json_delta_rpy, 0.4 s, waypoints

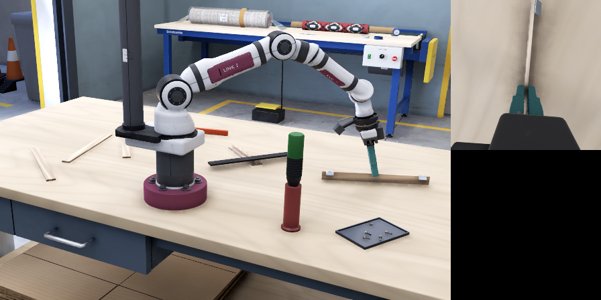R 374 -452 35, 10 -23 -97, -94 -35 -1, 5. Camera -1171 -719 600, 85 42 -32, 44 -90 2

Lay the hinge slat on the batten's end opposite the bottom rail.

{"arm": {"position": {"x": 1.5, "y": -0.1, "z": -1.6}, "rotation": {"roll": -0.8, "pitch": 2.0, "yaw": -0.1}, "grip": 0.25}}
